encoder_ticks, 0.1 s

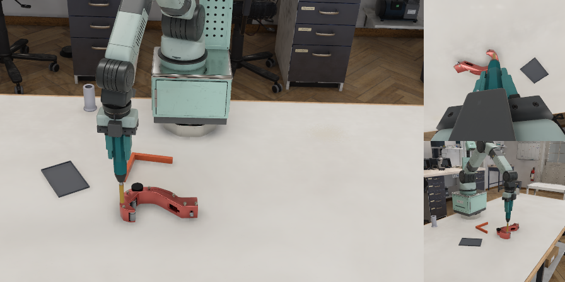R joints 18 41 1 90 -1 49 -12, 515 -188 227, 0 1 -100, -9 -100 -1, 32. Camera 1730 -39 1091, -83 6 -56, 4 100 5
2249,2512,2057,3068,2041,2610,1911,32

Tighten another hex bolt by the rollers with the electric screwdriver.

2254,2464,2057,3141,2042,2585,1906,0
